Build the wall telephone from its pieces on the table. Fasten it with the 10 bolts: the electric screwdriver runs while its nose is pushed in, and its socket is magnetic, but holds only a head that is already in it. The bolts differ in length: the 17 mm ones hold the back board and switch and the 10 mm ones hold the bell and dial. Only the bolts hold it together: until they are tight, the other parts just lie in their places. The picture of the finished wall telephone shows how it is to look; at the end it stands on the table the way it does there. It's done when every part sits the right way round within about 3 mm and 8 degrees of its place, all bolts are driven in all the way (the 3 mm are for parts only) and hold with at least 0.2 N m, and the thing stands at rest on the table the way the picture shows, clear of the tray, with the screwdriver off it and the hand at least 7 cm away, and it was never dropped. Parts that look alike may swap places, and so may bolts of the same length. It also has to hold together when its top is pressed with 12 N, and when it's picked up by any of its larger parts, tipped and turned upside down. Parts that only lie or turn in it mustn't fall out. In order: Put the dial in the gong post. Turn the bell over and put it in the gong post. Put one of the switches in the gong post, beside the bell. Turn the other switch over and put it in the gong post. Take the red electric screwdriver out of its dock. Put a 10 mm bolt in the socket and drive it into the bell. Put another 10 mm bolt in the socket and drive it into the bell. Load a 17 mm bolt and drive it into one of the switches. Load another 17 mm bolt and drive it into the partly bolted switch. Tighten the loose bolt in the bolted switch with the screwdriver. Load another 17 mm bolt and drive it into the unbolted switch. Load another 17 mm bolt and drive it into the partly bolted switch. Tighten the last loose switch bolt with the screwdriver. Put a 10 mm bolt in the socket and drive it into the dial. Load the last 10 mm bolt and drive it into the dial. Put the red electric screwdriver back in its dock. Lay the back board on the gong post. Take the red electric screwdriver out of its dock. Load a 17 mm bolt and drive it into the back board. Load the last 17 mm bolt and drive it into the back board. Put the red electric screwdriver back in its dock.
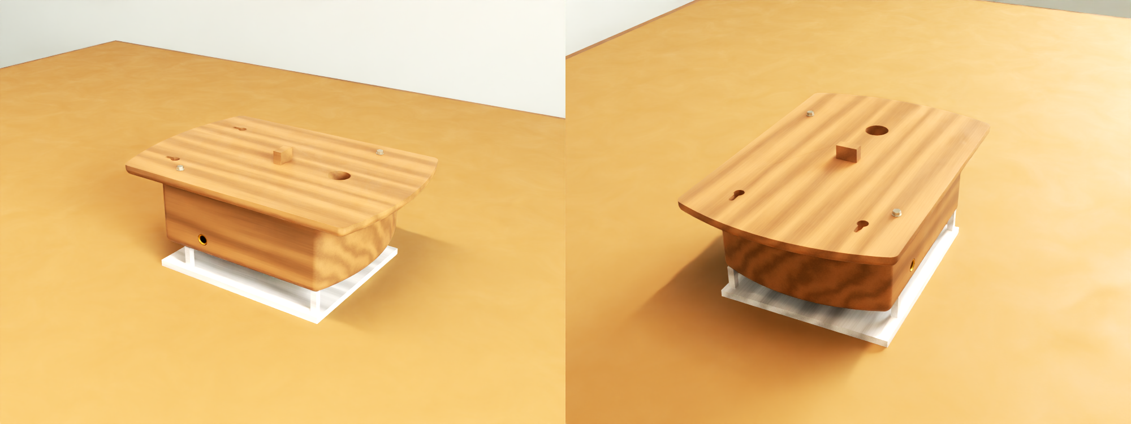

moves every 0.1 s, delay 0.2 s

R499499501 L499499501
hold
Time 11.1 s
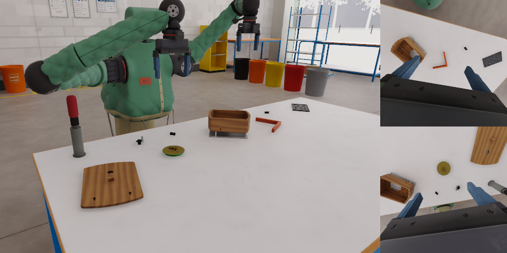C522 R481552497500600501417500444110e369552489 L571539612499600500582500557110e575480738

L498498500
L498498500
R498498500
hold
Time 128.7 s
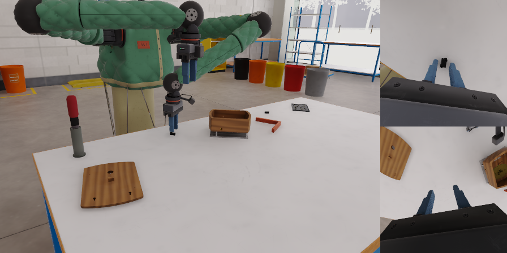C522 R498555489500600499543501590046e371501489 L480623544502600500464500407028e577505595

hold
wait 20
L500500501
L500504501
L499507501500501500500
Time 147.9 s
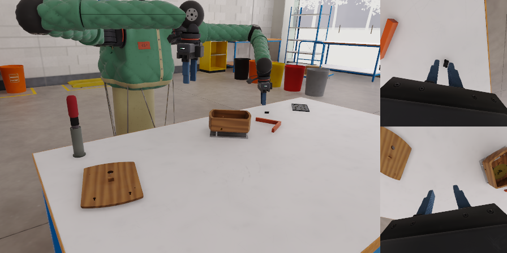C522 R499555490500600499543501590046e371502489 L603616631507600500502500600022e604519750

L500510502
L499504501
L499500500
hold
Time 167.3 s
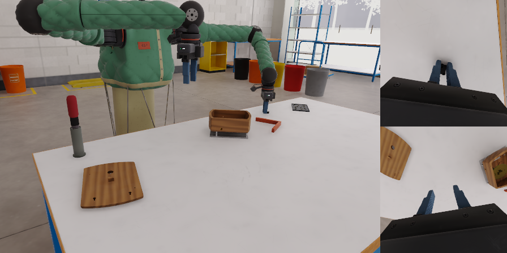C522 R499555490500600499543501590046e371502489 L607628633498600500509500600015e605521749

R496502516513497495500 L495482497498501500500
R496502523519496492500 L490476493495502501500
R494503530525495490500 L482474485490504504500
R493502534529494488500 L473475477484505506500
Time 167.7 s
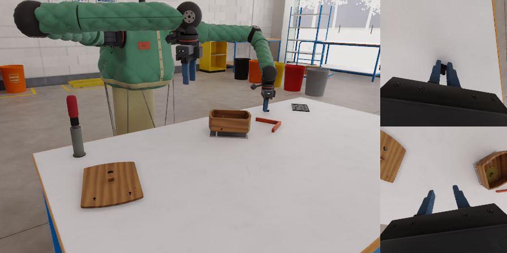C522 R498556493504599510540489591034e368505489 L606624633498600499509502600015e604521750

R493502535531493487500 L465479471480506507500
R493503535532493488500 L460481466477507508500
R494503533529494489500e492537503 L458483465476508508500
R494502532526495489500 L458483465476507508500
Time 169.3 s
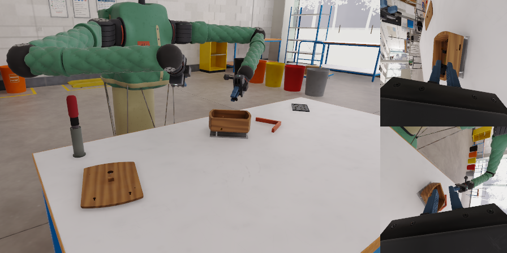C522 R493560525522551583508414550026e355537492 L550595583458543420516590540015e609524739

L484492489494501502500
R499499501 L484491489493500502500
L483491489494500502500
L483491489494500502500
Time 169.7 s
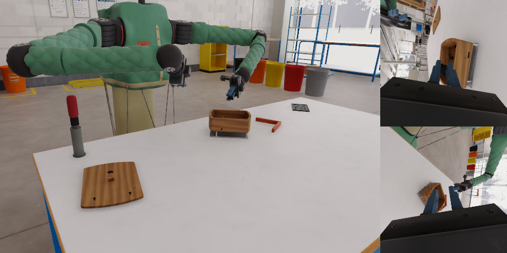C522 R493560525522551583508414550026e355537492 L544592578455534417514594531015e610529735

L483492489494501502500
L482491488493500502500
L481490487492500503500
L478488485491500503500
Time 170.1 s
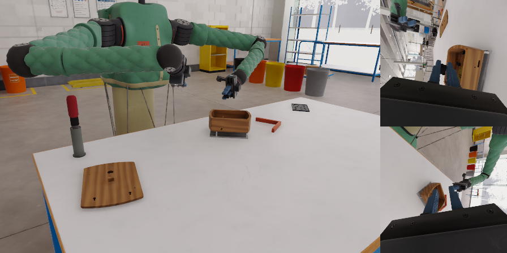C522 R493560525522551583508414550026e355537492 L538589573454525415511597522015e610539732

L477488484491500503500
L473487480489499504500e491552479
L467483474486498505500e485566472
L462481471485498506500
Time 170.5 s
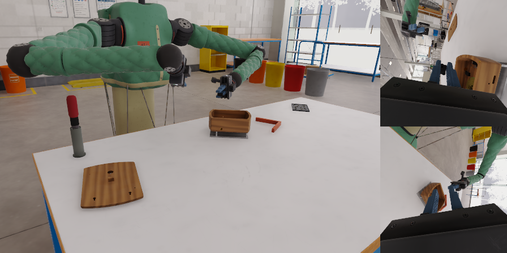C522 R493560525522551583508414550026e355537492 L529585567453513413508599510015e608553727

L460480470485497506500
L460480470484496506500e470569456
L461481471485495506500e464569456
L460480470485493506500
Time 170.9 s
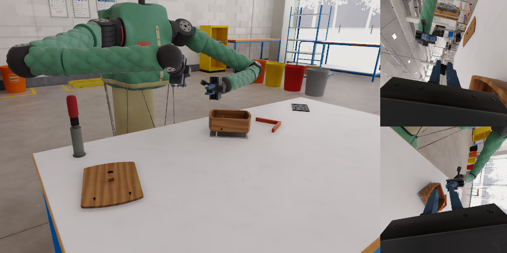C522 R493560525522551583508414550026e355538492 L515578554455490411500599489015e601580712

L462480471485493506500
L464482473487493506500
L469484478489493505500
L476487483491494504500
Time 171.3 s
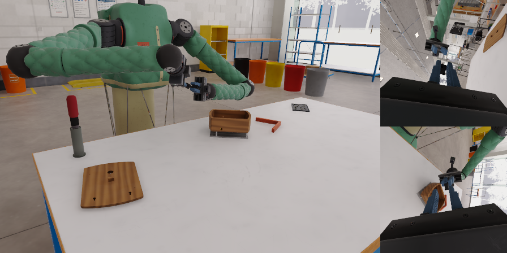C522 R493560525522551583508414550026e355538492 L498570540465466413493594466015e585607692

L485492490494496503500
L492495496497497502500
L497497500
hold
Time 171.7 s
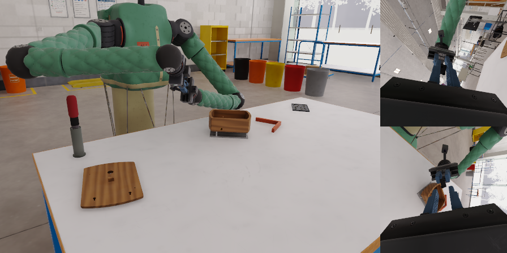C522 R493561524522551584508414550026e355538492 L487565531475452416491588453015e570621679

hold
hold
hold
hold
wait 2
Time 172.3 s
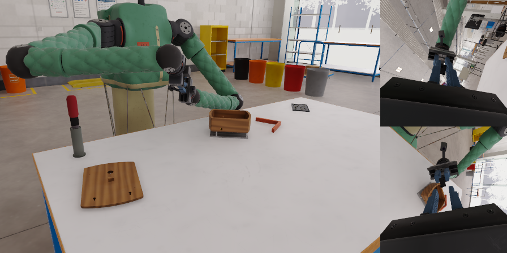C522 R493560525522551583508414550026e355538492 L487565531476452416491587452015e569622678

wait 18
R501499502
R501500504
R501502506501500500500
R501503507501501499500
R502503508
R502503509
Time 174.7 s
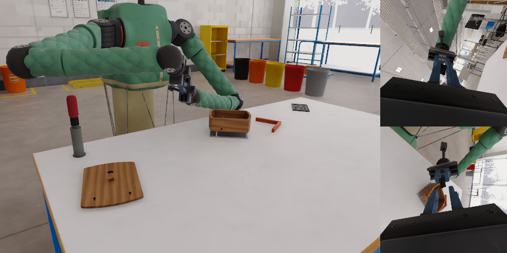C522 R493561526522550584508414550026e355539492 L487565531476452416491587452015e569622678

R502503509
R502502508
R501501506 L500498501
hold
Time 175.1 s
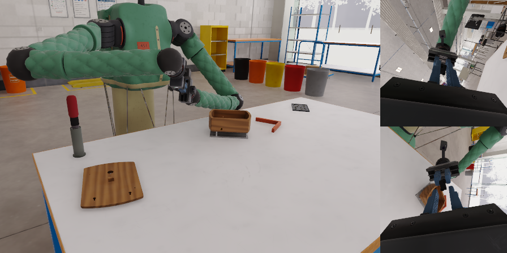C522 R494563529523550584508413549026e355540492 L487565531476452416491587452015e569622678

hold
R501499501500500500482
hold
hold
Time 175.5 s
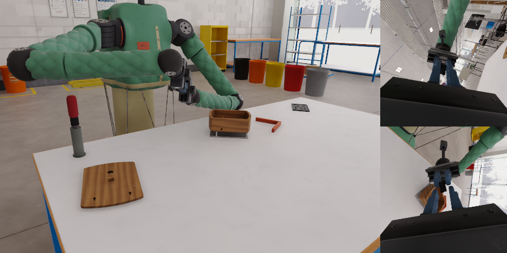C522 R494564530523550584508413549026e355540492 L487565531476452416491587452015e569622678

hold
hold
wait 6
Le505494496
Le515485492
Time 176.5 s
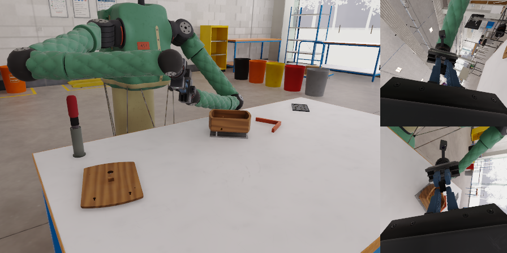C522 R494564530523549584508413549015e356540492 L487565531476452416491587452015e569622678

Le521478488
R500499501 Le523476486
Le522475486
Le521475486
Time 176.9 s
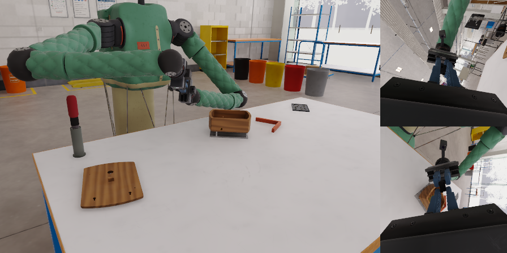C522 R494564530523549584508413549015e356540492 L487565531477452416491587452015e574617675

Le520474485
Le519474485
Le518474485
Le517473485
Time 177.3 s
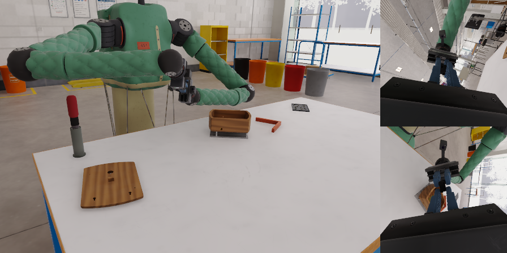C522 R494564530523549584508413549015e355540492 L487565531477452416491587452015e584606670

Le515473485
Le515473484
Le514473484
Le512473484
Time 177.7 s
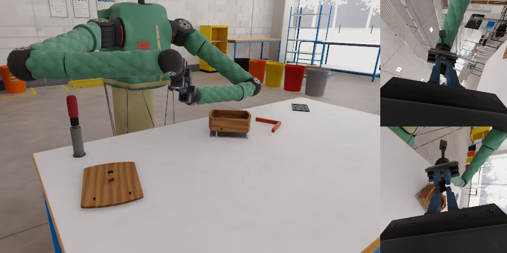C522 R494564530523549584508413549015e355540492 L487564531477451416491587452015e591594664

Le511472484
Le510473483
Le509473483
Le508472483
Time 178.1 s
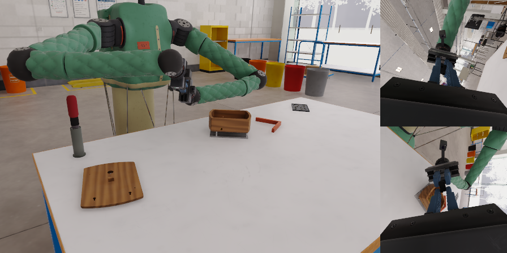C522 R494564530523549584508413549015e355540492 L487565531477451416491587452015e596583657

Le506478487
hold
hold
hold
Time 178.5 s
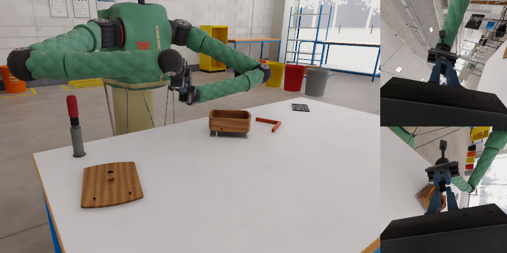C522 R494564530523549584508413549015e355540492 L487565531476452416491587452015e600572651

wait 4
L500498502499500499514
L500498502499500499512
hold
hold
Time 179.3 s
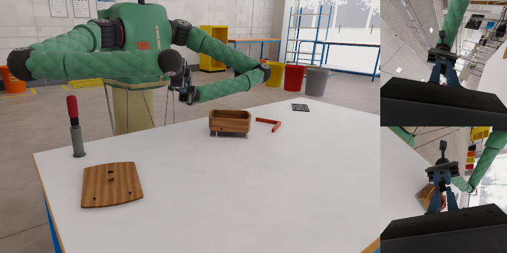C522 R494564530523549584508413549015e355540492 L487564531476451416492587452018e600571651

hold
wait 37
L501499502
R500498502 L502501505
L504503510
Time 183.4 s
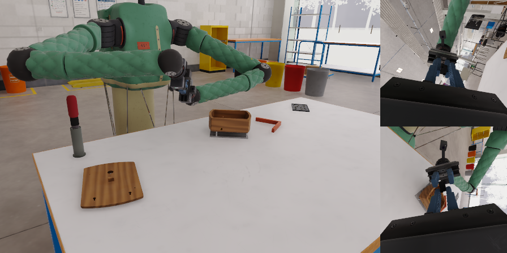C522 R494564530523549584508413549015e355540492 L487564531476451416492587452027e600571651

L510506515502501499500
L517509518505502496500e515484525
L528510518509503492500
L535510516512504489500
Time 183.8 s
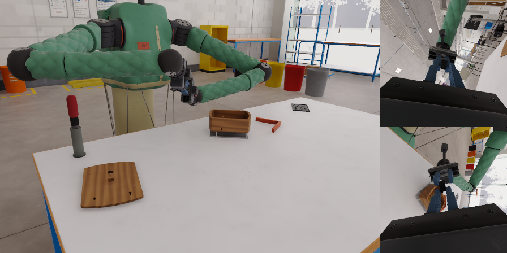C522 R494564530523549584508413549015e355540492 L490567535475454415493588454027e602571655

R500498500499499500500 L542509513515505487500e524451546
R501498499498497499500 L546508512517506486500
R506501501495492497500 L548507511518506485500
R511505506492487495500 L547508511518506484500e511452542
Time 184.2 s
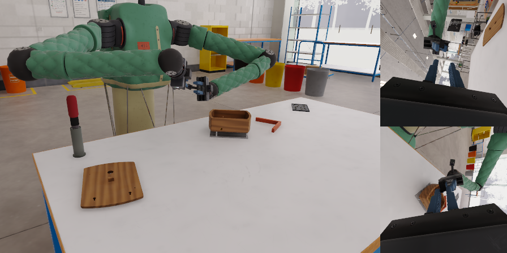C522 R494564529522550584507414550015e355540492 L506572542463477410506596472027e612555674

R518511512488482493500e543498493 L548508511518506484500
R522515516485478492500 L546507511517506485500
R522515518485478491500 L543506510516505487500
R520515517486480492500 L538506510514504488500
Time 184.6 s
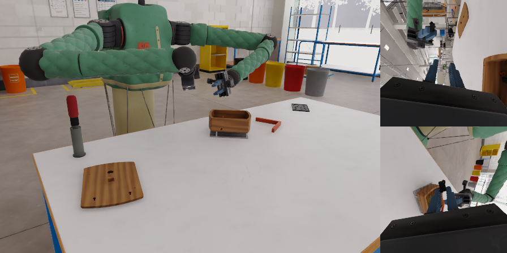C522 R500567533509560579487422561015e366540490 L527576547454510412527596497027e617533695

R519515517486480491500 L536505509514505487500
R522517519484477490500 L542506510517505485500e499470508
R525518519483475490500 L546507512518505485500e499478506
R527517519483475490500 L548508513518506485500
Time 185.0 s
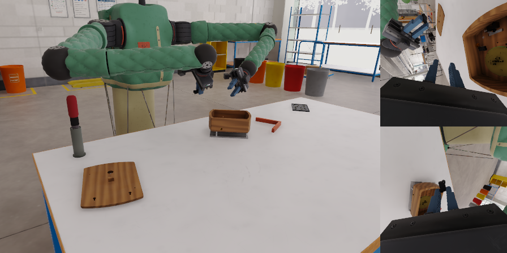C522 R510575541494576565456440567015e385539489 L546579552452538421544588516027e617516705

R527517519483475490500 L548507513518506485500e499483496
R527519519482475489500 L548508513518506484500
R528516518483475489500 L548505512518506484500e499482487
R529515519483474489500e546491511 L550504512518506484500
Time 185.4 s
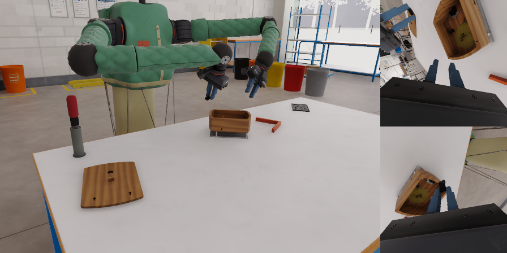C522 R522584550486591539424465555015e406536491 L568584558458567439564570533027e616507709

R527517518484476490500 L550504513518506484500e501494481
R526518518485478490500 L551504514518506484500
R520521514488483492500 L550506515518505485500
R513520508492489495500 L550503513518506484500
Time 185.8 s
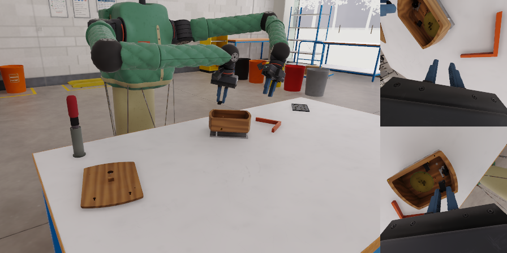C522 R534592558492599511404489527015e425533495 L592586565472589464581542542027e616500706

R505524505496494497500 L547503512517506485500e501497472
R500525503498497498500 L540502510515505487500
R499526502 L532502508512504489500
R498524502 L521501505508503492500
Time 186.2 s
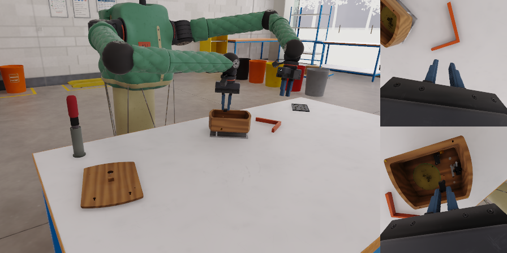C522 R540603562498600500401498513015e433535499 L614588572490599490590514542027e616497700

R498520501 L511500503505502495500
R498515501
R498511501 L499499500500500499500
R498506500 L498499500
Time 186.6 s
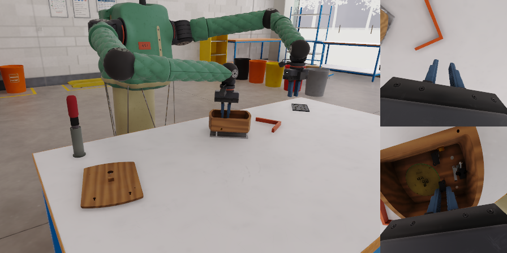C522 R539613562498600499401498513015e433541500 L623588574499600502592500539027e616496695

R498502500
hold
hold
R499498500
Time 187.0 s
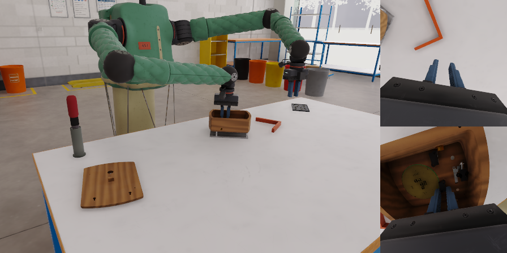C522 R539616562498600499401498513015e433543500 L622589574499600501592500540027e616496695

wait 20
R499500500
R498501500
R498501500
R498501501
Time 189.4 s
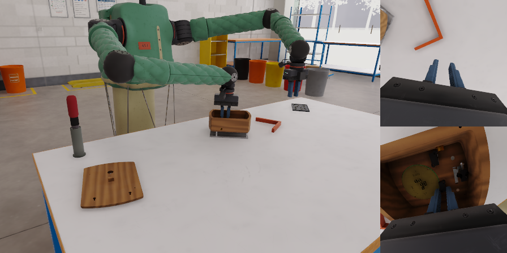C522 R539617562498600499401498513015e433543500 L622589574499600501592500540027e616496694

R498501501
hold
hold
hold
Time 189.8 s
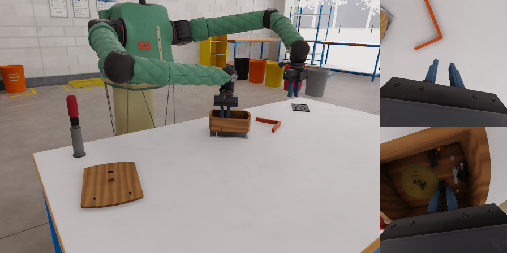C522 R539617562498600499401499513015e433543500 L622589574499600501592500540027e616496694

hold
hold
hold
hold
R499499500
R499499500500500500514
R499499500500500500507
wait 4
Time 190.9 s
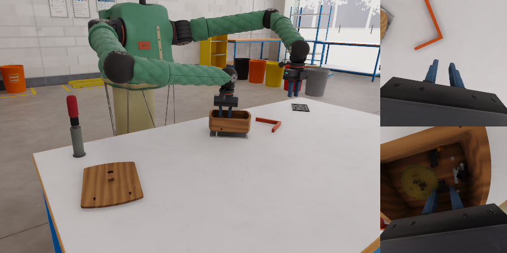C522 R539617562498600499401498513029e433543500 L622589574499600501592500540027e616496694

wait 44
R499497501 L499498502
R499493501 L501499507500501500500
R499486500 L505500514500502500540
R499476500 L511502524500504500540
